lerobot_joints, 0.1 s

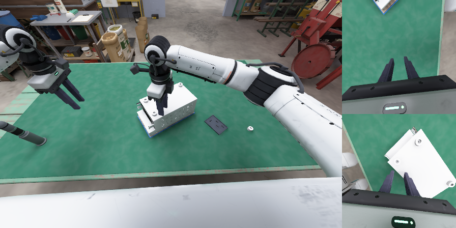R joints 78 7 -77 80 -104 98 3, 469 16 175, 0 0 -100, 93 -37 0, 36. L joints 71 57 -61 83 -102 101 -69, 508 398 198, 0 0 -100, -100 1 0, 36. Torso joints 389. Base. Camera 143 -4 588, 58 -3 -81, -5 -100 0
{"right_j1.pos": 78.0, "right_j2.pos": 6.9, "right_j3.pos": -77.5, "right_j4.pos": 80.4, "right_j5.pos": -104.0, "right_j6.pos": 98.5, "right_j7.pos": 2.9, "right_grip.pos": 28, "left_j1.pos": 71.2, "left_j2.pos": 57.0, "left_j3.pos": -61.4, "left_j4.pos": 82.9, "left_j5.pos": -102.0, "left_j6.pos": 101.1, "left_j7.pos": -68.6, "left_grip.pos": 28, "t1.pos": 388.7, "forward.pos": 0.0, "left.pos": 0.0, "turn_left.pos": 0.0}

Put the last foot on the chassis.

{"right_j1.pos": 76.8, "right_j2.pos": 15.6, "right_j3.pos": -76.2, "right_j4.pos": 88.1, "right_j5.pos": -103.0, "right_j6.pos": 99.5, "right_j7.pos": 8.7, "right_grip.pos": 28, "left_j1.pos": 71.2, "left_j2.pos": 57.0, "left_j3.pos": -61.5, "left_j4.pos": 82.9, "left_j5.pos": -102.1, "left_j6.pos": 101.1, "left_j7.pos": -68.5, "left_grip.pos": 28, "t1.pos": 388.7, "forward.pos": 0.0, "left.pos": 0.0, "turn_left.pos": 0.0}
